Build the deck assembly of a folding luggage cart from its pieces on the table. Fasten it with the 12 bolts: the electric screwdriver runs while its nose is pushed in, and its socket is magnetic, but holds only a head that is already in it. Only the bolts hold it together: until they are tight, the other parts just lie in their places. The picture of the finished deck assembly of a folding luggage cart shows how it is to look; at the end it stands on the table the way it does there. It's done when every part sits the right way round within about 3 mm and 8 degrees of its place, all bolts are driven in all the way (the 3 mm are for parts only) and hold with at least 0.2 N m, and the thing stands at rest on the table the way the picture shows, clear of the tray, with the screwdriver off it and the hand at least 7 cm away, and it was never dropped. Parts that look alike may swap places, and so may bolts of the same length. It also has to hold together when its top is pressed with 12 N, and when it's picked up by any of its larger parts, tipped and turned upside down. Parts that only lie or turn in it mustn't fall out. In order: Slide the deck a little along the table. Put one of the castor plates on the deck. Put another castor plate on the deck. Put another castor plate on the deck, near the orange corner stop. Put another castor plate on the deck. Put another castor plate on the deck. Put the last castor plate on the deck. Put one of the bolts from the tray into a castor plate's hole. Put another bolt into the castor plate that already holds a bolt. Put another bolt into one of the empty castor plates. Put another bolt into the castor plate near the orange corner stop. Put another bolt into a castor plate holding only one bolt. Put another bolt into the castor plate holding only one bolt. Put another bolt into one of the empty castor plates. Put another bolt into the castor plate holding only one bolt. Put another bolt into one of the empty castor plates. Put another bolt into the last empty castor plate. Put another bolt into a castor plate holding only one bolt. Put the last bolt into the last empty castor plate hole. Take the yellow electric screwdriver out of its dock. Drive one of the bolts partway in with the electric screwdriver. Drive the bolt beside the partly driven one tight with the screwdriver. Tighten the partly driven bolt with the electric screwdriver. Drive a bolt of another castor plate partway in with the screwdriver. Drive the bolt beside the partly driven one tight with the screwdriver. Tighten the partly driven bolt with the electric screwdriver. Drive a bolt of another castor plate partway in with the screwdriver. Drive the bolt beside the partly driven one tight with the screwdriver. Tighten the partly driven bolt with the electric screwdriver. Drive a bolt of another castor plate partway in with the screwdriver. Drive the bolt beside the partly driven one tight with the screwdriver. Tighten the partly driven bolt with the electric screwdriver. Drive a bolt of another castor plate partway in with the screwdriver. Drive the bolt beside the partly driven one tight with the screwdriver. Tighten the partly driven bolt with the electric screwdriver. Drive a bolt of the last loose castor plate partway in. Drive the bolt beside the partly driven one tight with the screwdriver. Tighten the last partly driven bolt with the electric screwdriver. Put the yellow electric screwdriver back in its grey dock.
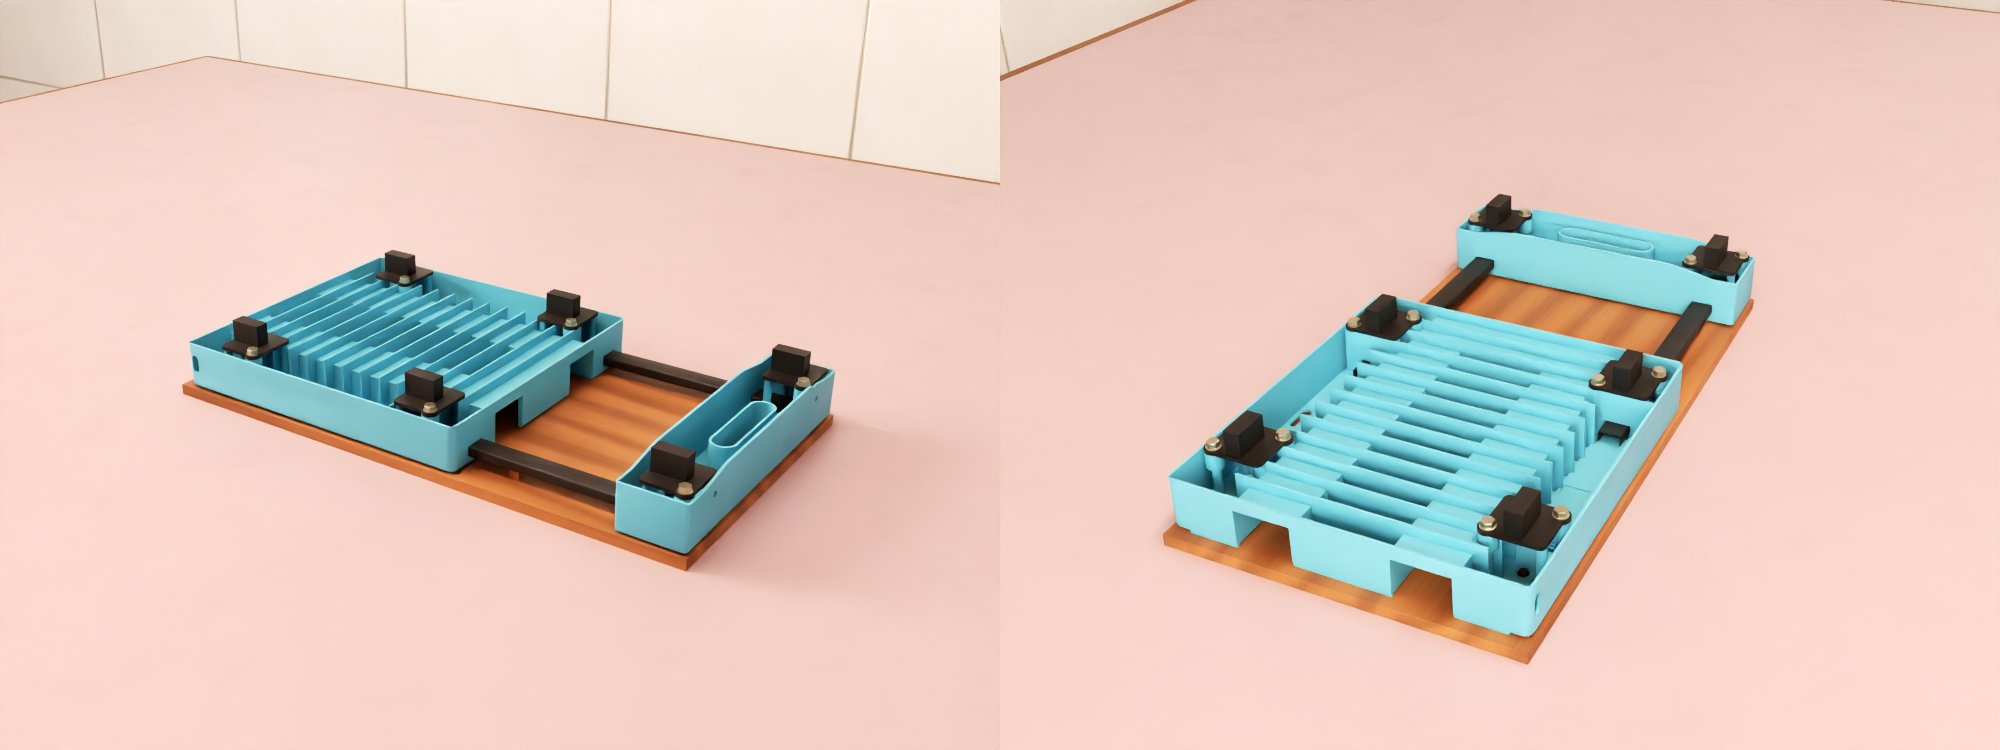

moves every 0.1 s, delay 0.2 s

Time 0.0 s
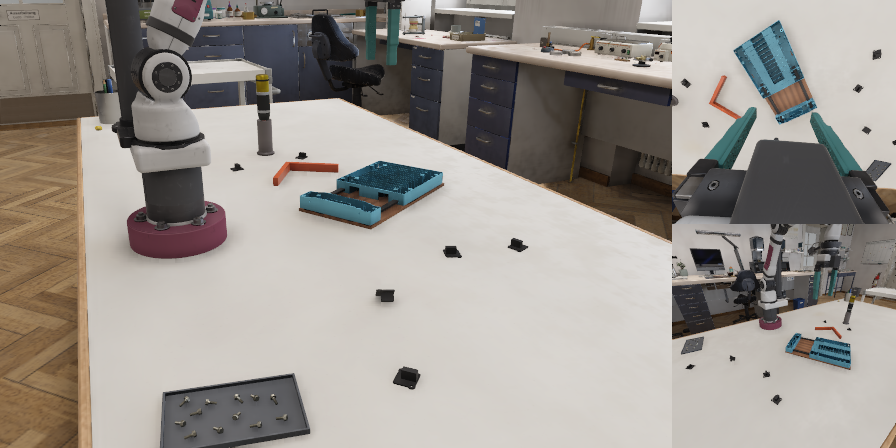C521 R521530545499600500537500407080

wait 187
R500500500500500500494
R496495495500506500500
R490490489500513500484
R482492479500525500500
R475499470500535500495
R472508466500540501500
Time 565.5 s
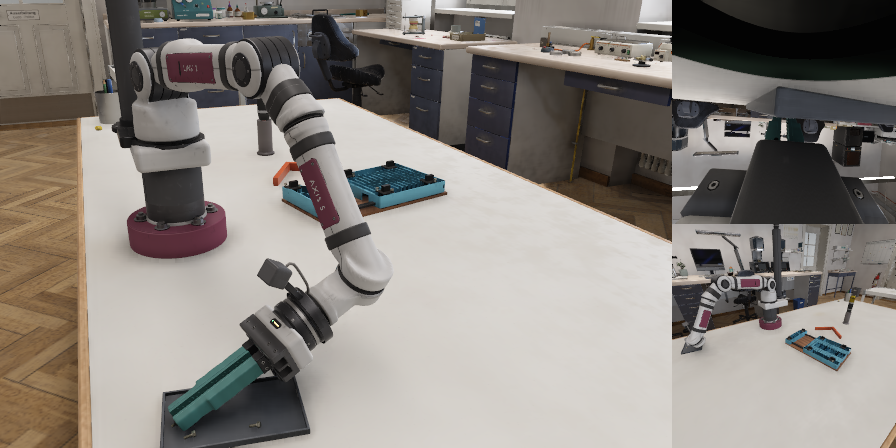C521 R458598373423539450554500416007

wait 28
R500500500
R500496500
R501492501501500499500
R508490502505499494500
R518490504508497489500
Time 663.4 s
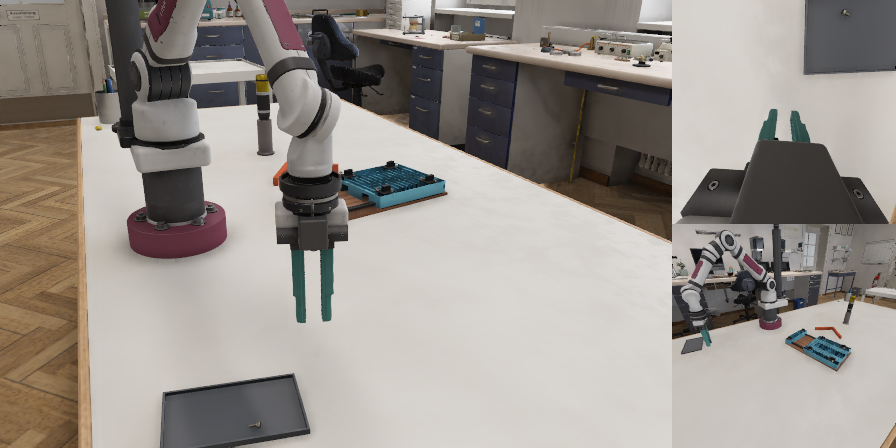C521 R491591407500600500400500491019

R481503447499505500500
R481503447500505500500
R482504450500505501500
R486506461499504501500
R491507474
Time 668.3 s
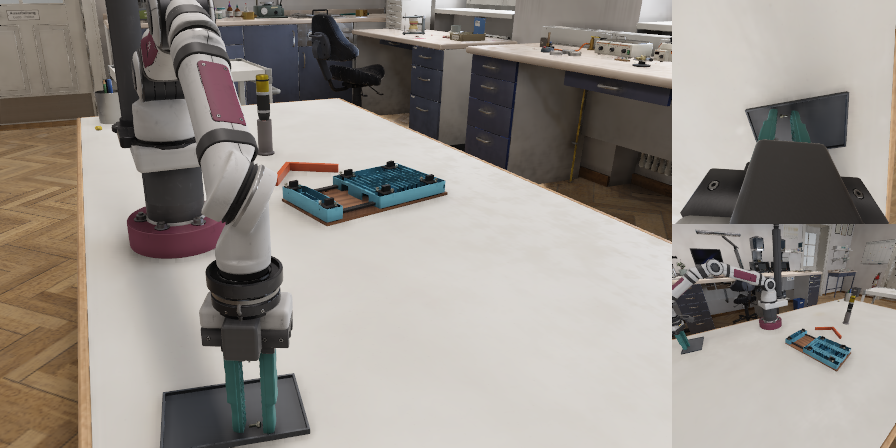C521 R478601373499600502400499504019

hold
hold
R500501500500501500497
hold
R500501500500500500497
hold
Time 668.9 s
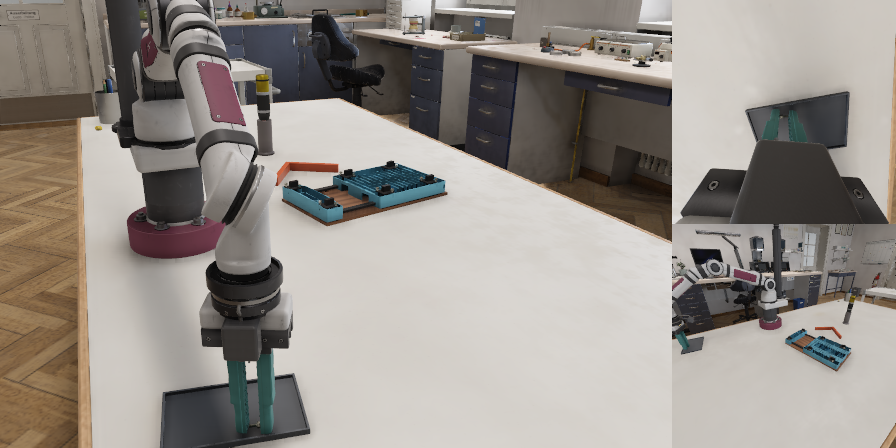C521 R478601373499600501400499505013

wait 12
R500498500
R500495500
R500493500500494500500
R501494501500486500500
R501496501500476500500
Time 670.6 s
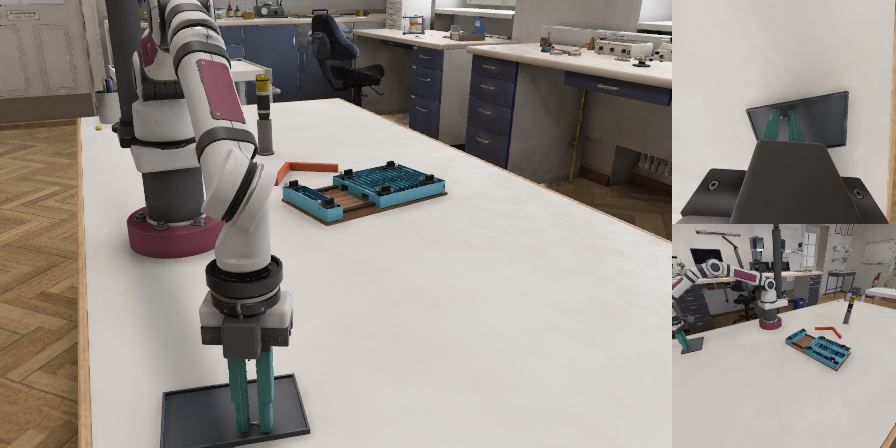C521 R478600373499600501400499505012

R501498501500466500500
R501500500500463500500
R501501500500465500500
R501504500500474500500
R501508500500487500500
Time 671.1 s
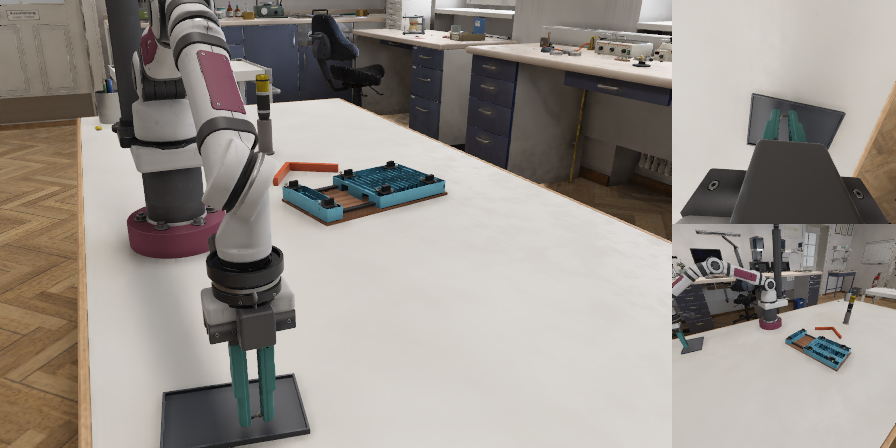C521 R479598373499600501409500459012

R500508500500496500500
hold
hold
hold
hold
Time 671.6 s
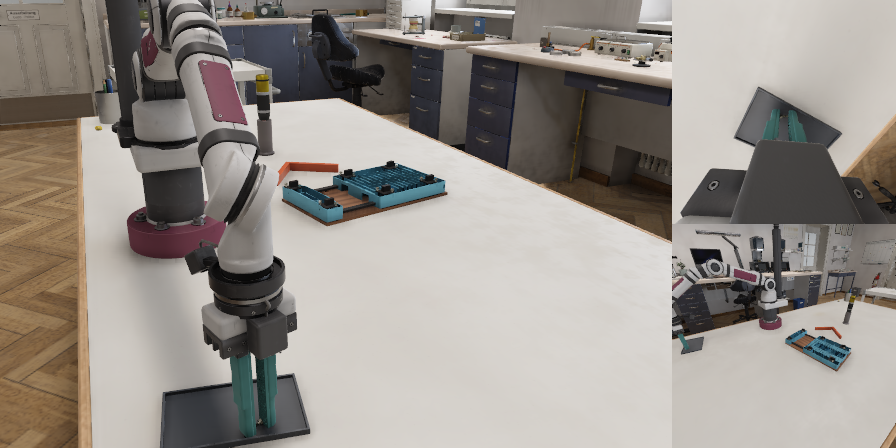C521 R479601373499600500421500439012

hold
R500500500500500500507
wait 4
R501496500
R501493501500497500500
R502493502500489500500
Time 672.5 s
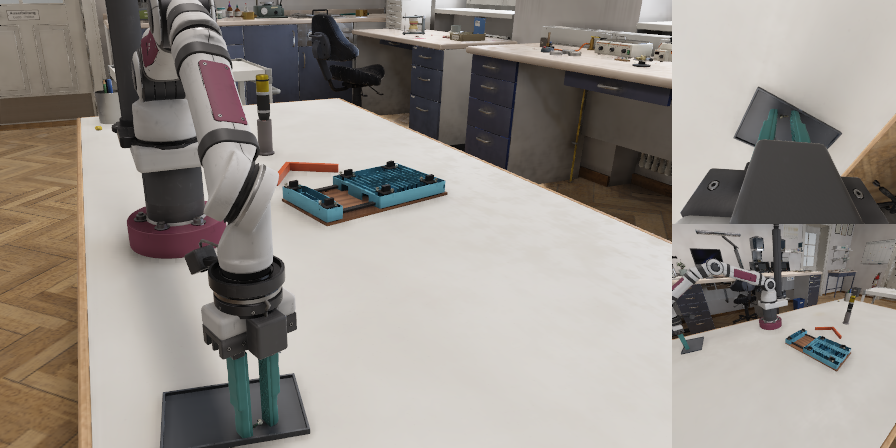C521 R479601373499600500421500439019

R502494502500479501505
R503496503501469502500
R504498504502463504508
R503500504503461507500
R502500504504461512500
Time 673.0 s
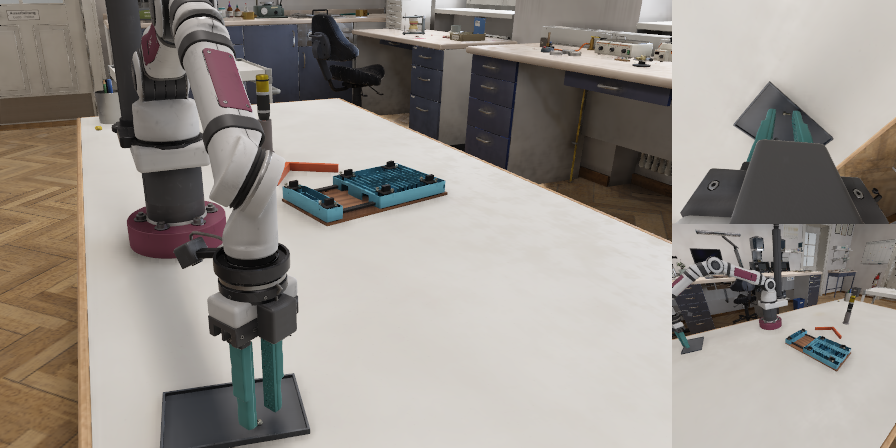C521 R480597374498600500441499419024

R500500503503463518500
R499499501501466523500
R499499500498468527500
R499498499494471529500
R499497497490473529500
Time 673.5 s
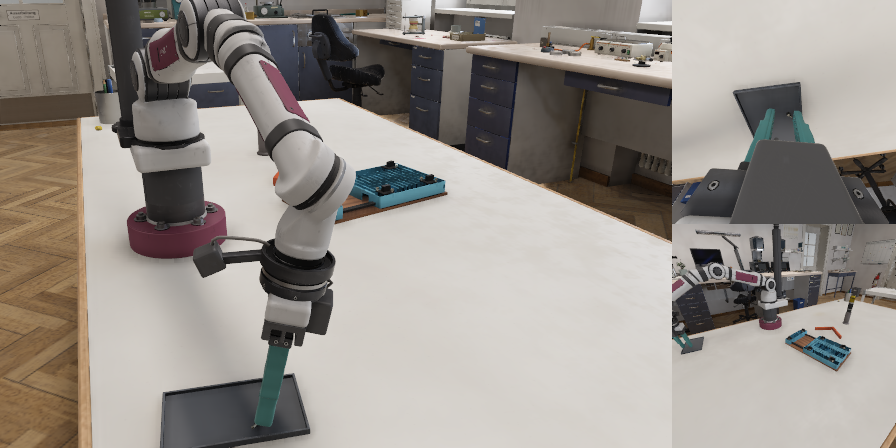C521 R480597375473596497506499400027

R499497496487474530500
R500497496484476530500
R501497496482480528500
R500499497483488524500
R499501498486496518500
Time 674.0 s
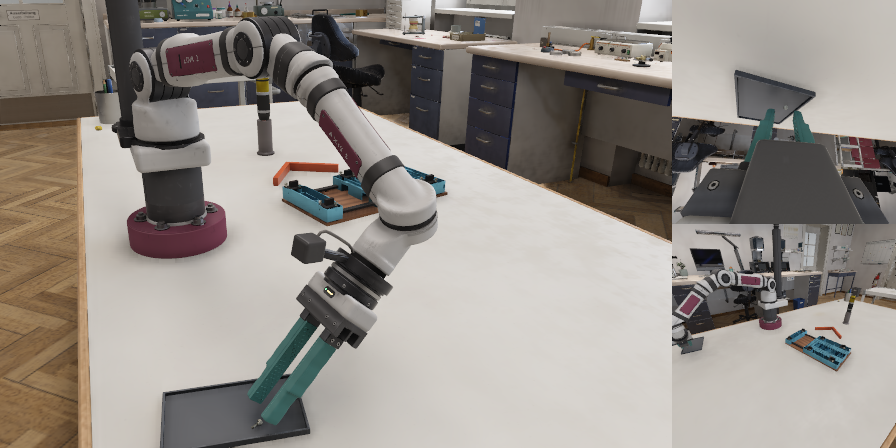C521 R480596374437567460553500415027

R499501500491500510500
hold
hold
hold
hold
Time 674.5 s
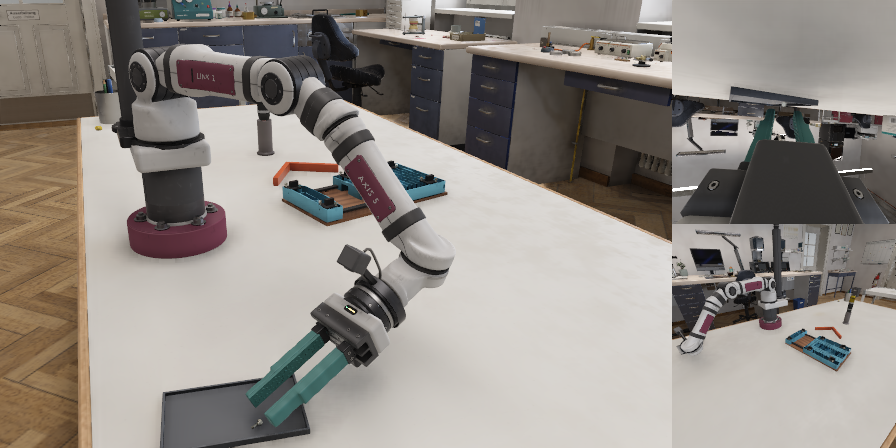C521 R480595373428539443562500421027

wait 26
R499502499500499500495
R497505498500498500500
R497507498
R498507499
R500505499500500500495
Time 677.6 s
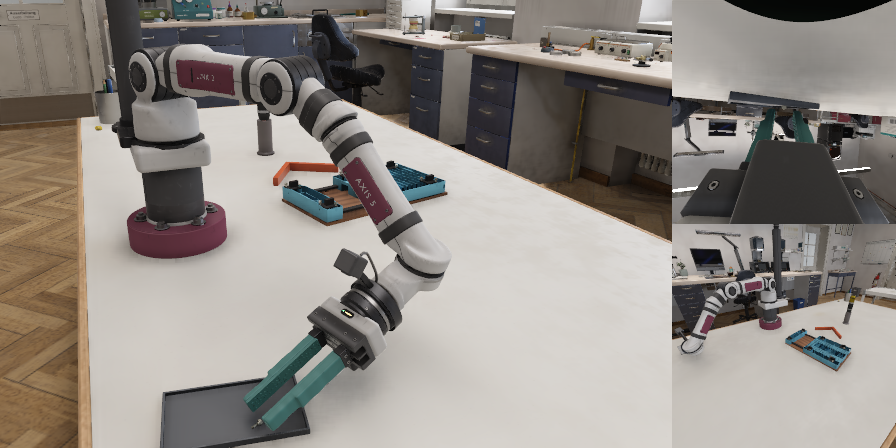C521 R479597373428539442563500422026

hold
R499504501501500500495
hold
R498504502502500500496
hold
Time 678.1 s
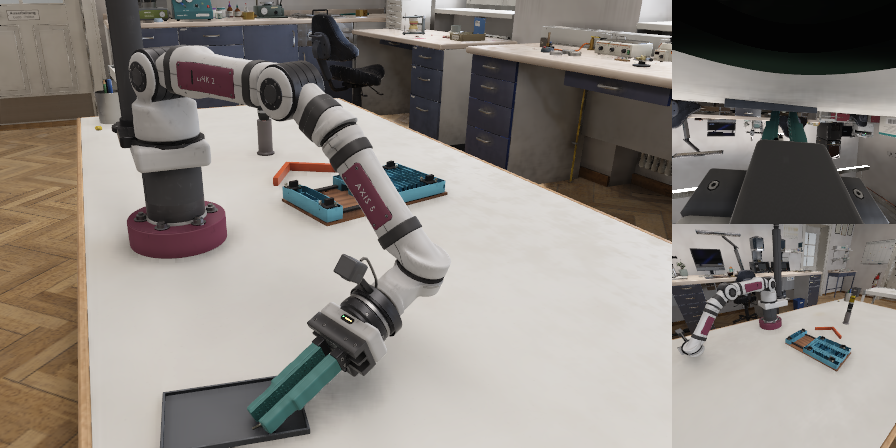C521 R479598372429539441563498423013

R498502501501500500497
hold
hold
hold
hold
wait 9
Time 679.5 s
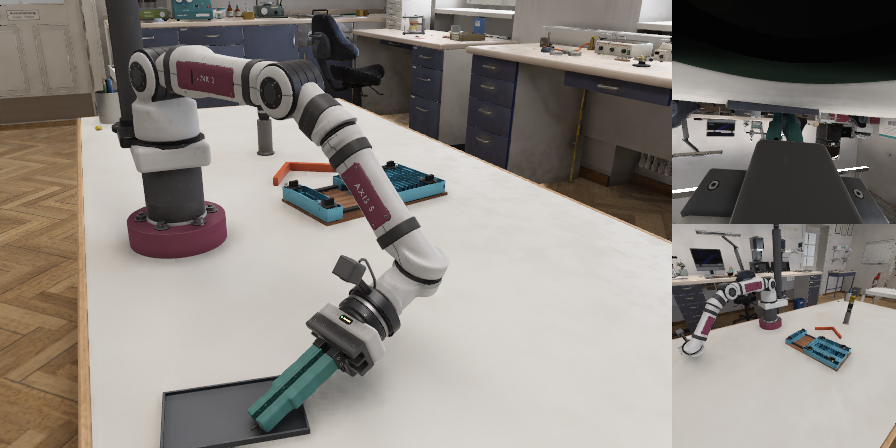C521 R479598372429539441564499423006

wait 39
R499498501
R499494501
R501490505504502495500
R503490513508504490500
R505492530509507489500
R507494546507511491500
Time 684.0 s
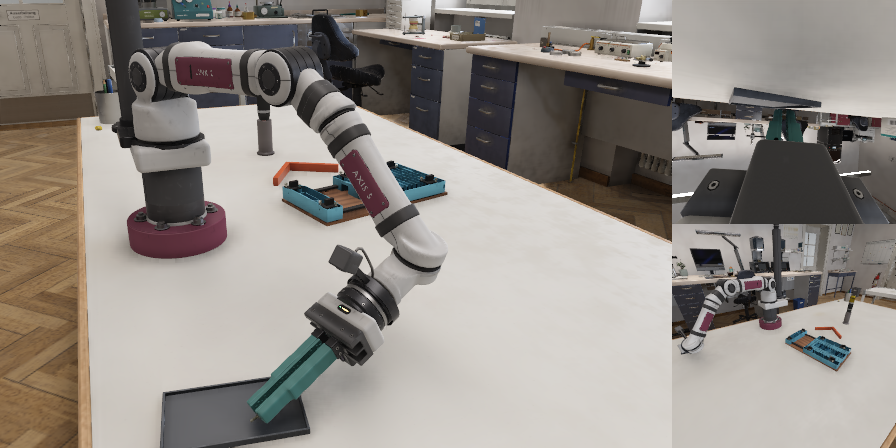C521 R479596373430542443563499422006

R508496556506513493500
R509496558505514493500
R509496558505515493500
R509497559505515493500
R509497558504515493500
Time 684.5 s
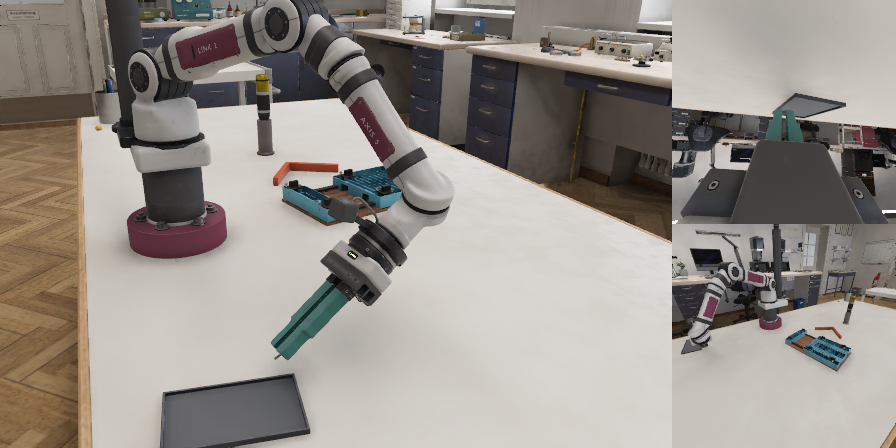C521 R483593399430560462547498412006

R509496557504515493500
R509496557504515493500
R510496558503515492500
R511496558502514492500
R511496558502514492500
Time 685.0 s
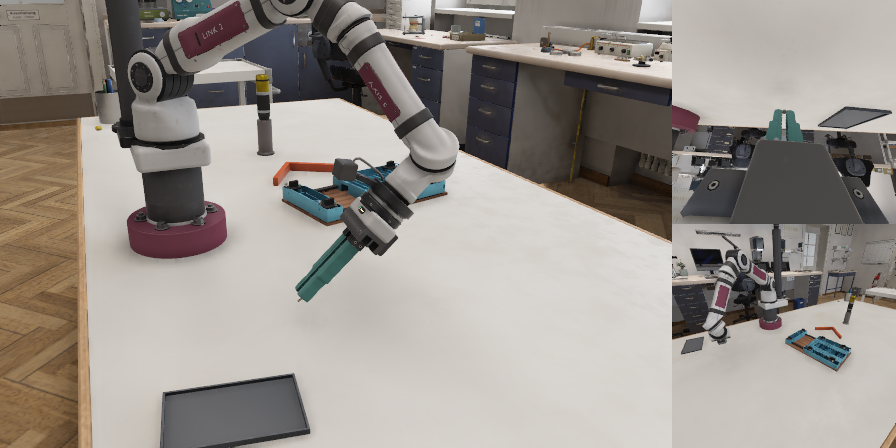C521 R488591429432571483523499403006

R511496557503514492500
R510496557502515491500
R510496557502514491500
R511496558501514491500
R512497557501514492500
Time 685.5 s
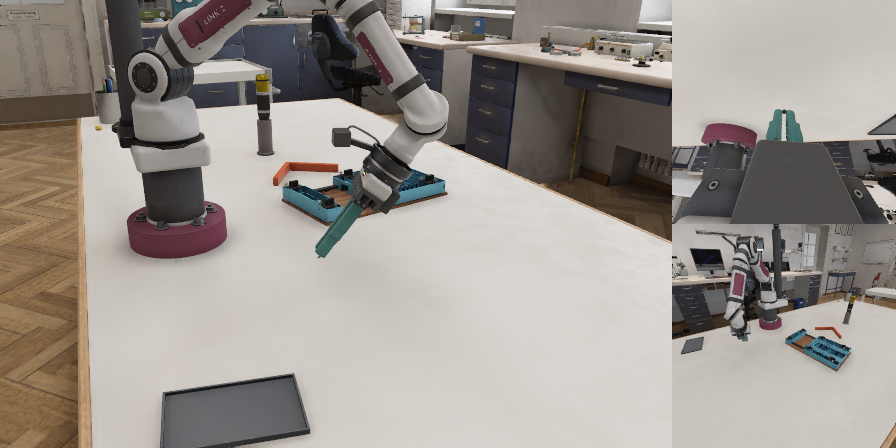C521 R493589458441581499499498400006

R512498556501514492500
R512499556500514491500
R512499556499513490500
R513499557499513490500
R513499556499513491500
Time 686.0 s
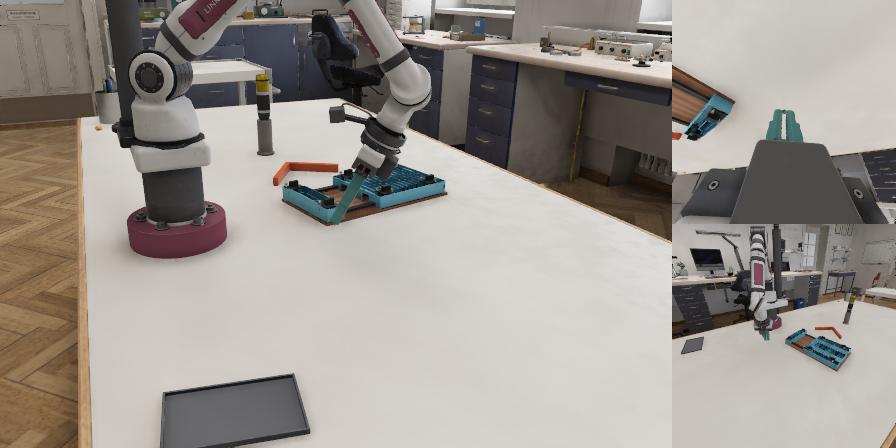C521 R500588487455589509476498403006

R512499556499513491500
R512499556498513491500
R512500555498513491500
R513500556497513491500
R512500556497512491500
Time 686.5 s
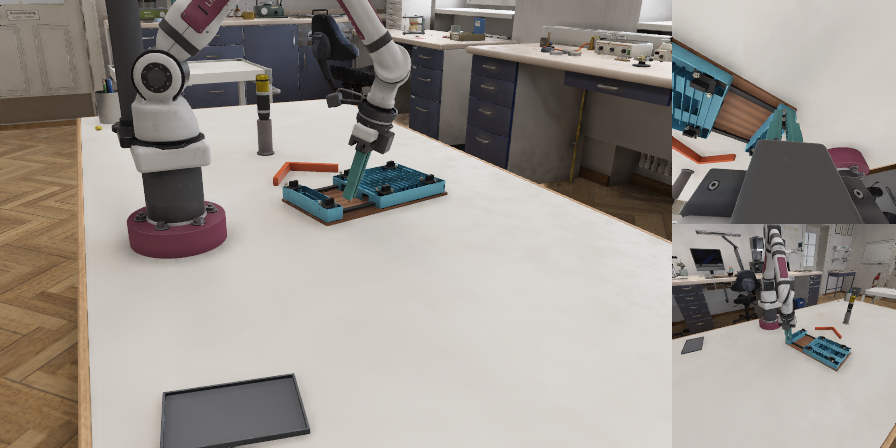C521 R506588516473595512455498411005

R512499555496512491500
R512499555496512492500
R513499555496513492500
R512500555496513492500
R512500556495512492500
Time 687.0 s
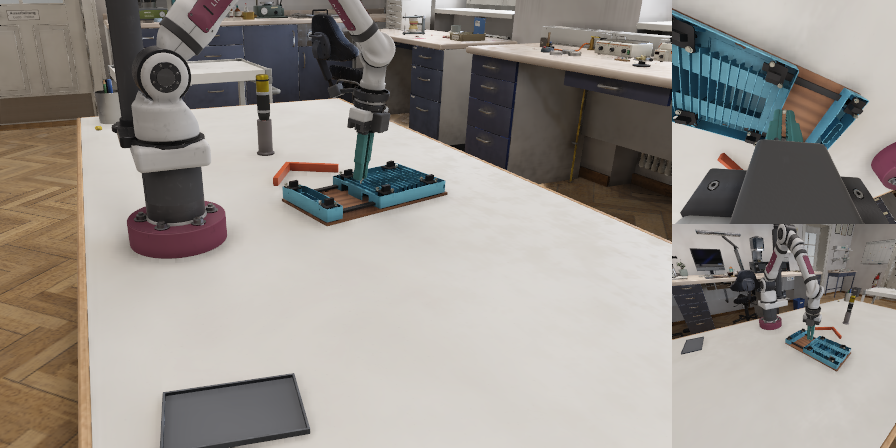C521 R512587544489599506436498423005

R512500555494512492500
R512499553494512493500
R510500544495510494500
R507502533496507495500
R504503519498504496500
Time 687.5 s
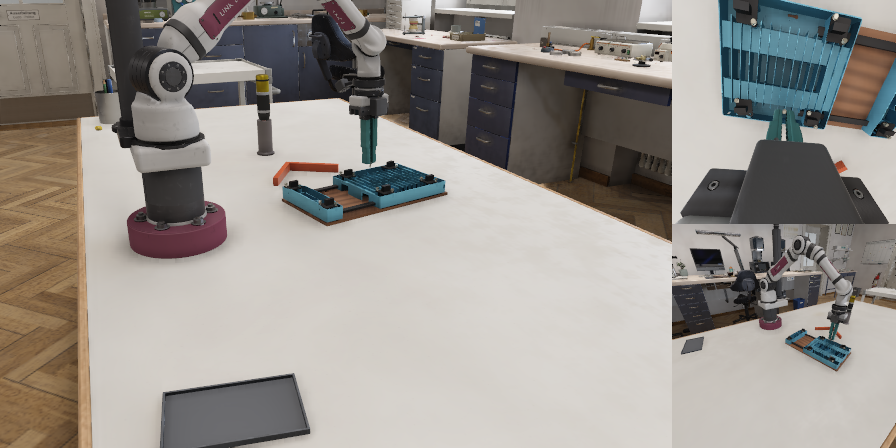C521 R518587571501600495421498439005

hold
hold
hold
hold
hold
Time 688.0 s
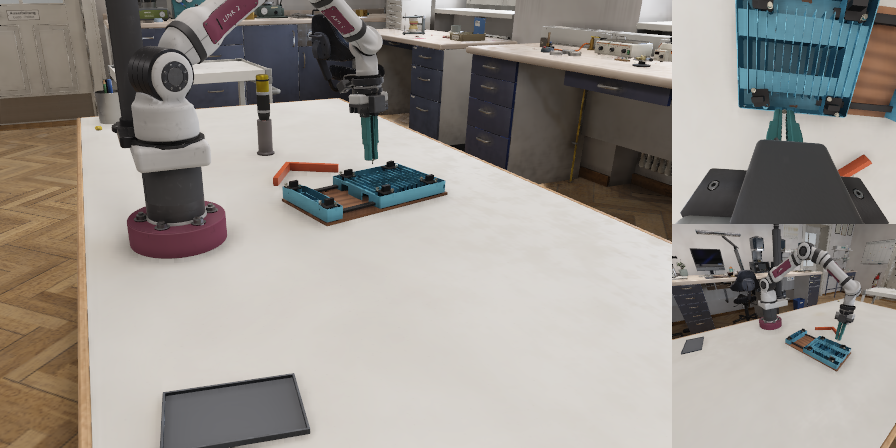C521 R520588578505600492418500443005

R500499499
R499495492502498501500
R497492483503496503500
R493493468505493505500
R490498455506490506500
R489500448506488507500
R489500447505488507500
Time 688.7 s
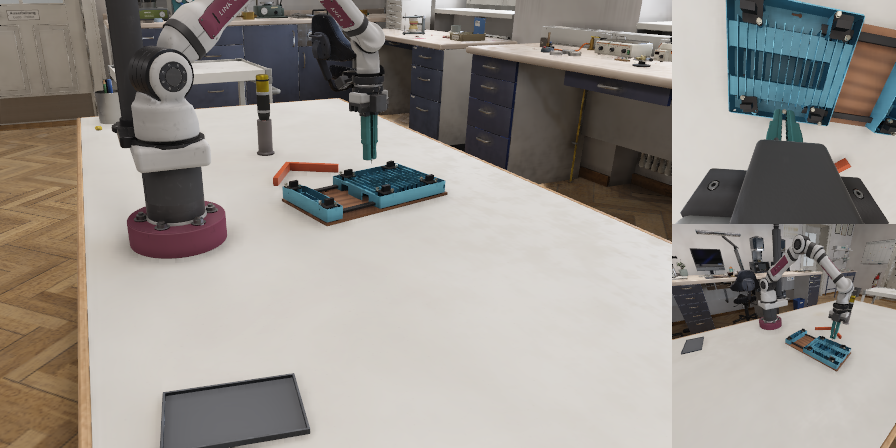C521 R518586568501600499422501437005

R488499447505488508500
R488500447505488508500
R488500447505488508500
R488501446504487508500
R488501446503487509500
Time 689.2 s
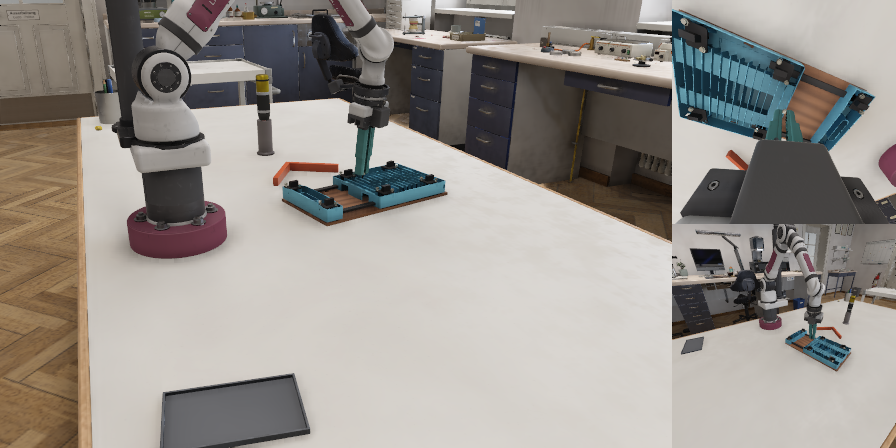C521 R512585541489599510438501422005

R488500445503488509500
R488499445503488509500
R488500445503487509500
R488501445502487510500
R488502445501487510500
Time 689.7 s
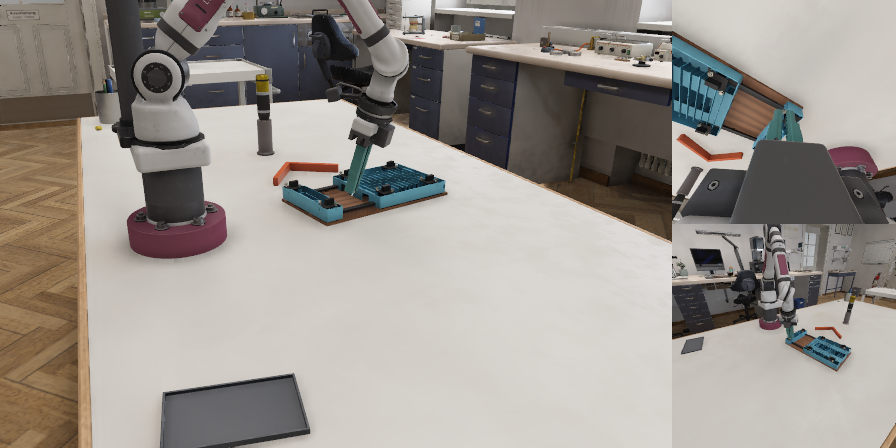C521 R506585513472595515456501410005

R488502445501487509500
R488502445501487509500
R488502444500487509500
R488503444500486509500
R489503444499486509500
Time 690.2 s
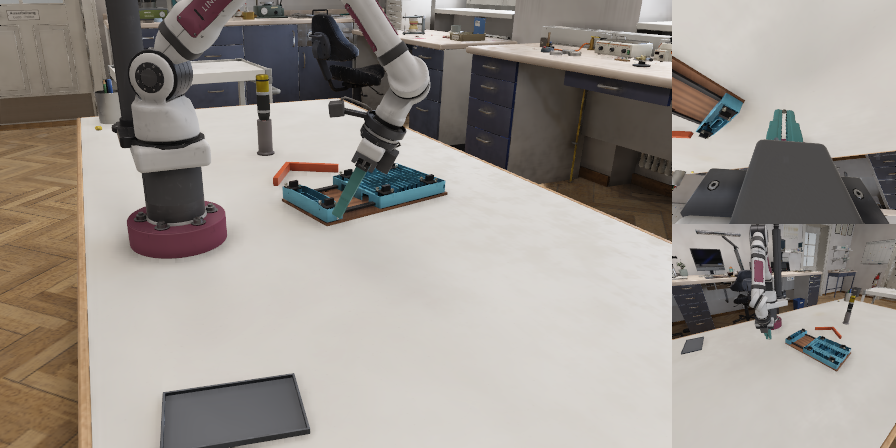C521 R499586484455588512477501403005

R490503444499486509500
R489504443499486509500
R489505443498486509500
R489505443498486509500
R490506443497486508500
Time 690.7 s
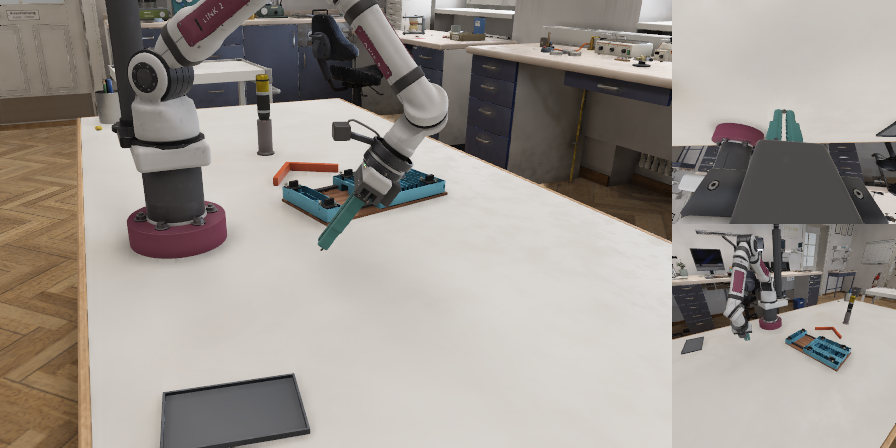C521 R493588455440580501500501400005

R490506443497486508500
R490506443497486508500
R490506443497486508500
R490506442496485508500
R491505442495485508500
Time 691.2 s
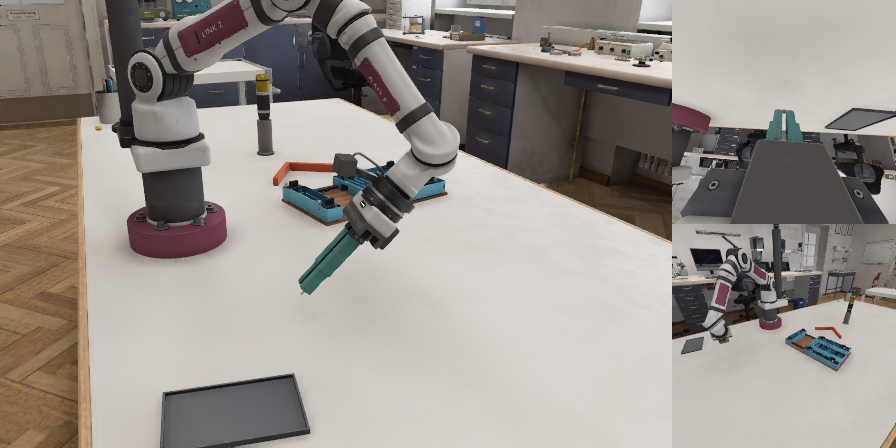C521 R488591426431571484524501403005

R492504442495485507500
R492504442495485507500
R492505443495486507500
R493505442495486507500
R494504443494486507500
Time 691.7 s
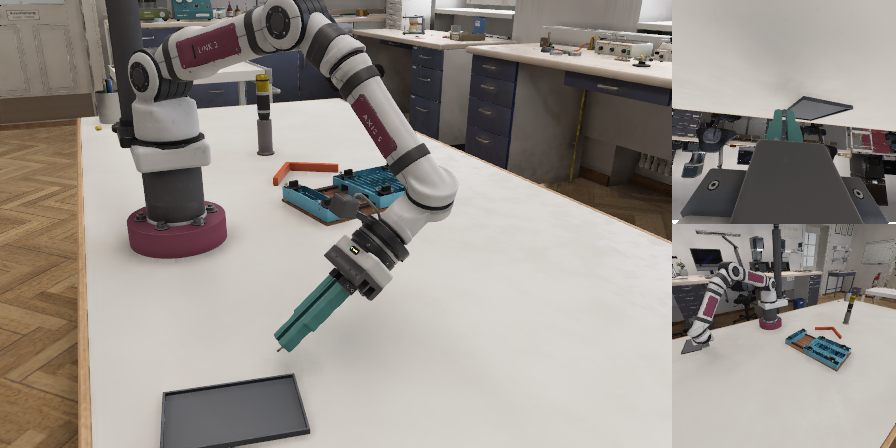C521 R482593397429560463546501411005

R495505453493487507500
R496507466493490508500
R497508480493494508500
R499508492493498507500
R501505498495499504500
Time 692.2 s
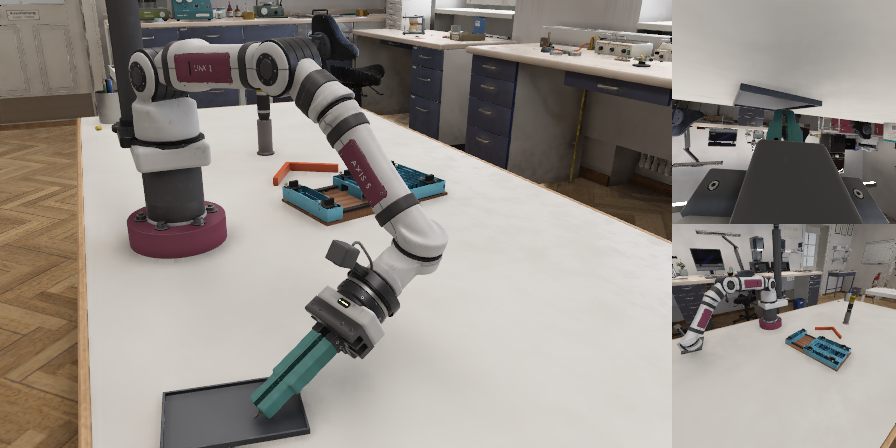C521 R479597374430546445562501422005

hold
R500501500
hold
hold
hold
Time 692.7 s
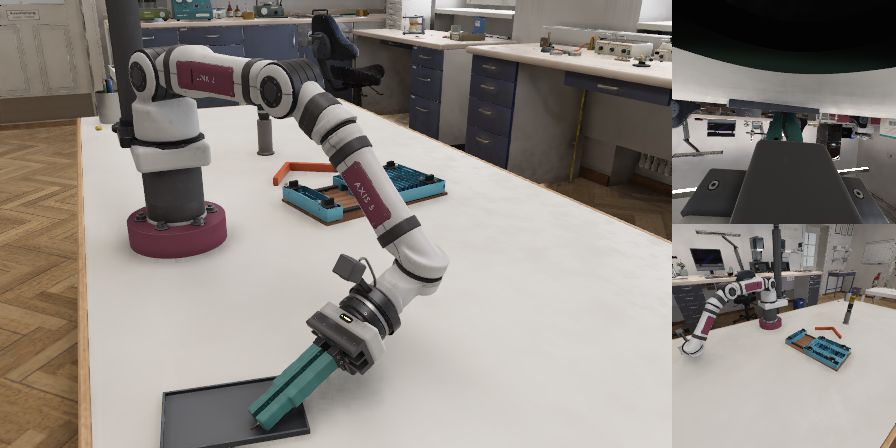C521 R479598373429539442563499423005

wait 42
R500501500500500500514
R500501500500500500506
hold
R501500499500500500495
hold
hold
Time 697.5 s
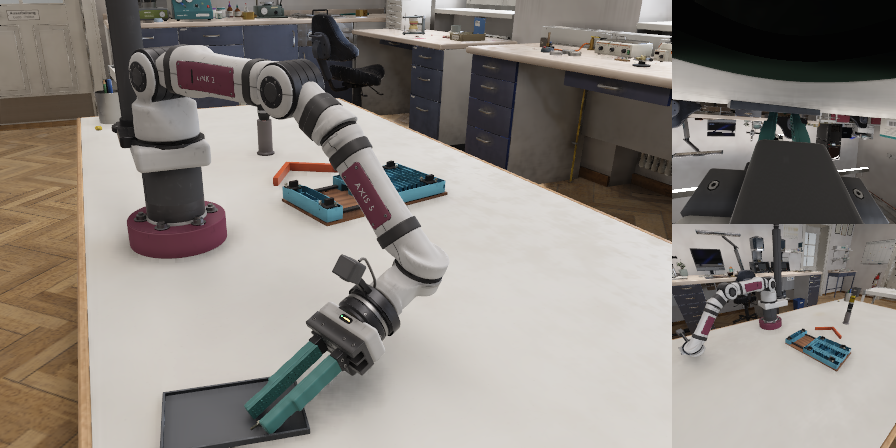C521 R479598373429539442563500423019

hold
R500500500500500499497
R500498500
R500495500
R500492500502500499500
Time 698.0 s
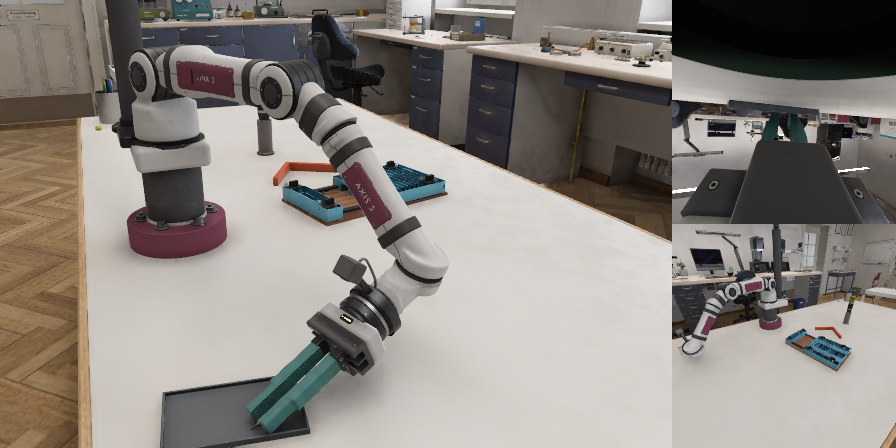C521 R479598373429540442563499422013

R500493501505500495500
R501495502506500493517
R501497502
R501499501499500501500
R500501500496500505500
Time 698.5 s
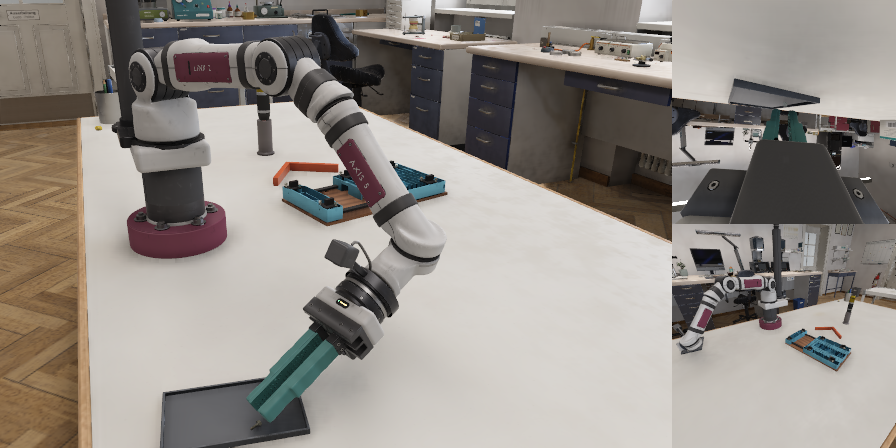C521 R479595373432548444563500423020

R500502500495500506500
R500502500496500504500
hold
hold
hold
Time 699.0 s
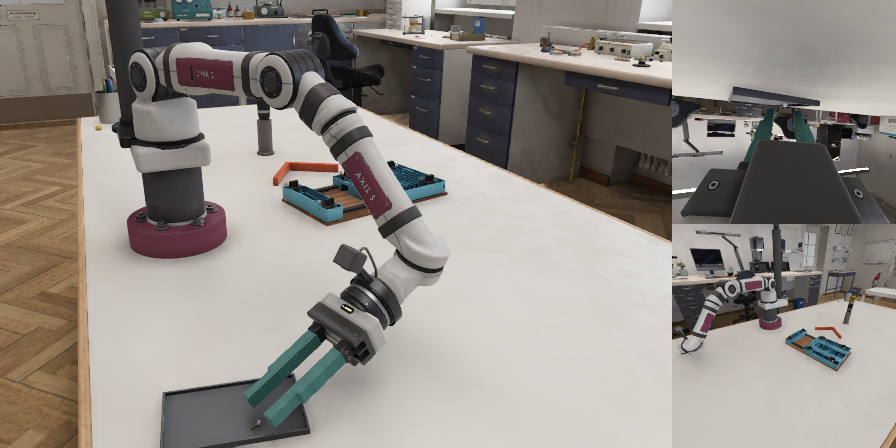C521 R479596373429540442563499423028

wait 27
R499500500500500500495
R498500498500501500500
R497501496500502500495
R497501497500502500495
R498500499500501500495
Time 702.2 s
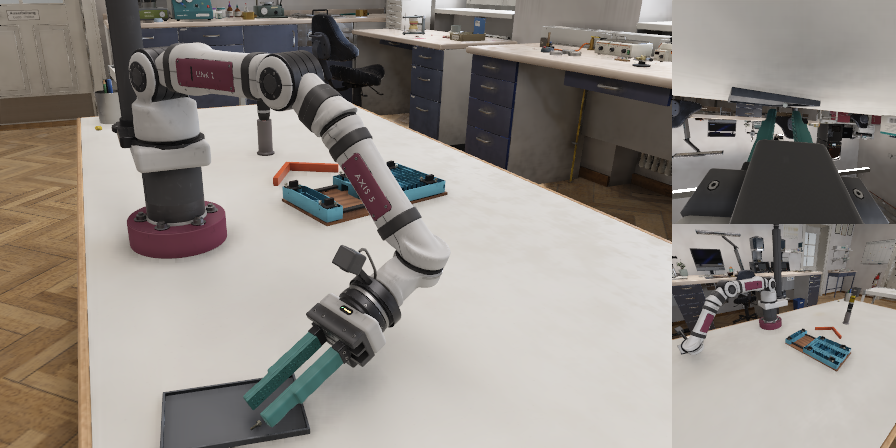C521 R479596373429540442563499422020

R499500500500500500495
R500500500500500500496
hold
hold
hold
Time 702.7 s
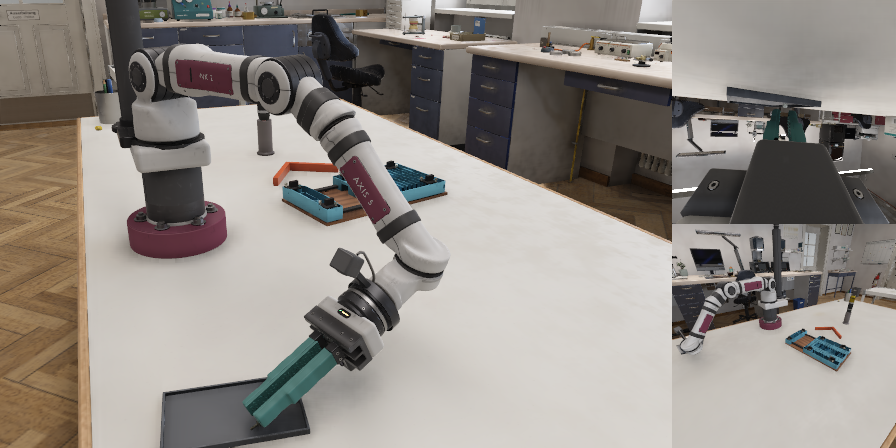C521 R478596372428540443562499421011

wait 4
R500501500
R501503500
R501504500
R500504500
R500503500
R500503500
R500503500
